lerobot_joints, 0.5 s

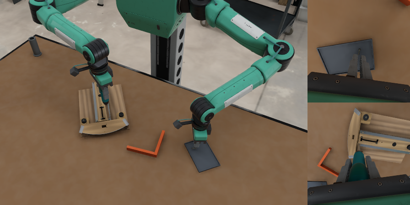R joints 94 9 -92 83 -86 89 -76, 592 61 213, 0 0 -100, -50 -87 0, 34. L joints 65 72 -82 103 -101 76 -30, 524 453 43, 0 0 -100, -88 -47 0, 7. Torso joints 603. Base. Camera 1224 630 1034, -60 -33 -73, -47 88 0
{"right_j1.pos": 94.0, "right_j2.pos": 8.8, "right_j3.pos": -92.2, "right_j4.pos": 83.0, "right_j5.pos": -86.0, "right_j6.pos": 88.7, "right_j7.pos": -75.9, "right_grip.pos": 31, "left_j1.pos": 65.2, "left_j2.pos": 71.7, "left_j3.pos": -82.1, "left_j4.pos": 102.7, "left_j5.pos": -101.1, "left_j6.pos": 76.3, "left_j7.pos": -30.2, "left_grip.pos": 6, "t1.pos": 602.7, "forward.pos": 0.0, "left.pos": 0.0, "turn_left.pos": 0.0}

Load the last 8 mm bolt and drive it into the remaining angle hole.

{"right_j1.pos": 93.7, "right_j2.pos": 8.8, "right_j3.pos": -92.4, "right_j4.pos": 83.2, "right_j5.pos": -86.2, "right_j6.pos": 88.4, "right_j7.pos": -75.8, "right_grip.pos": 1, "left_j1.pos": 65.2, "left_j2.pos": 71.7, "left_j3.pos": -82.1, "left_j4.pos": 102.7, "left_j5.pos": -101.1, "left_j6.pos": 76.3, "left_j7.pos": -30.2, "left_grip.pos": 8, "t1.pos": 602.8, "forward.pos": 0.0, "left.pos": 0.0, "turn_left.pos": 0.0}
